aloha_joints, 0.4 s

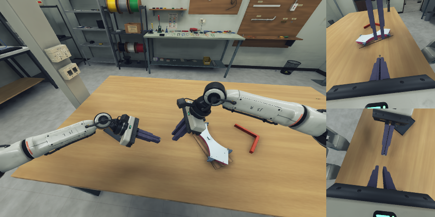R joints 74 40 -80 108 -92 72 -26, 427 -56 127, 0 40 -92, 100 2 0, 16. L joints 51 47 -73 98 -68 45 -65, 434 29 78, 0 -83 -56, -100 0 1, 2. Torso joints 352. Base. Head 0 44. Camera 152 0 565, 72 0 -69, 0 -100 0
[0.887, 0.821, -1.278, 1.715, -1.183, 0.785, -1.138, 0.01, 1.284, 0.705, -1.388, 1.889, -1.607, 1.258, -0.458, 0.13, 0.352, 0.000, 0.000, 0.000, -0.002, 0.766]

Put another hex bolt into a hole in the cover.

[0.855, 0.802, -1.270, 1.714, -1.174, 0.750, -1.164, 0.00, 1.240, 0.623, -1.396, 1.843, -1.650, 1.189, -0.411, 0.13, 0.353, 0.000, 0.000, 0.000, -0.002, 0.767]
